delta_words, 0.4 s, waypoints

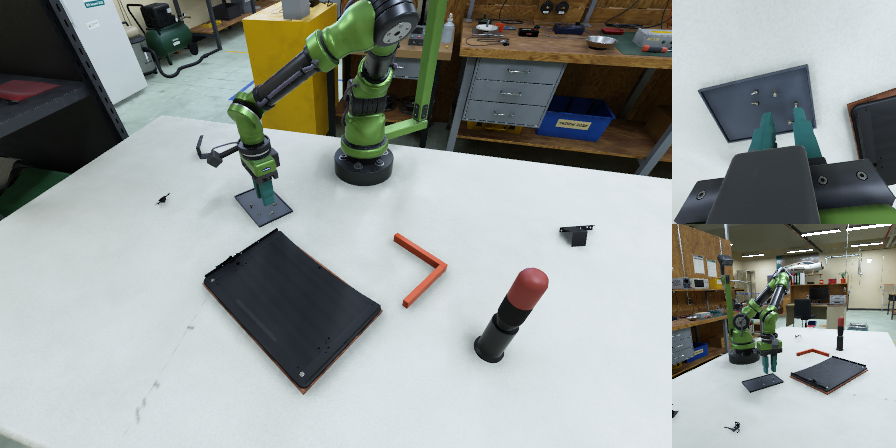R -185 491 622, -1 100 3, 56 3 -83, 24. Camera 542, -2 69 73, 100 2 0

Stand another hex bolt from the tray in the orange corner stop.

R right 3 down 21 away 15 tipnear 2 cw 7 open 3
